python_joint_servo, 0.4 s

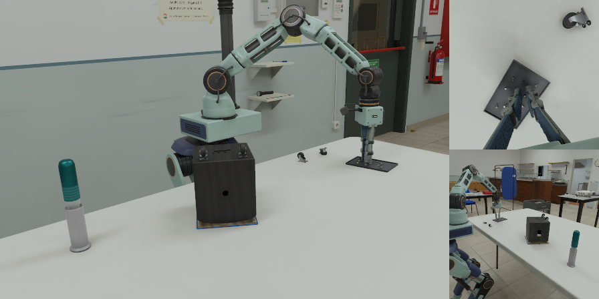R joints -52 51 -31 87 28 50 134, 518 290 784, 3 -2 -100, -85 53 -4, 12. Torso joints 280. Base. Camera 1296 -863 1216, -79 55 -28, 58 81 -5
arm.servo_j([-0.904, 0.884, -0.532, 1.510, 0.494, 0.869, 2.343])
arm.gripper.move(0.012)
torso.move(0.280)
base.move(0.000, 0.000, 0.000)

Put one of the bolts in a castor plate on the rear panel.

arm.servo_j([-0.902, 0.887, -0.531, 1.508, 0.494, 0.868, 2.342])
arm.gripper.move(0.001)
